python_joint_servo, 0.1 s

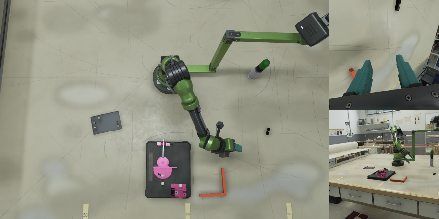R joints -2 21 23 111 41 42 -33, 381 287 160, 12 67 -73, -13 74 66, 47. Camera 417 -34 1364, -18 1 -98, 0 100 1
arm.servo_j([-0.041, 0.359, 0.395, 1.941, 0.711, 0.736, -0.578])
arm.gripper.move(0.047)

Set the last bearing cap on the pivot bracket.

arm.servo_j([-0.134, 0.359, 0.454, 1.963, 0.715, 0.577, -0.643])
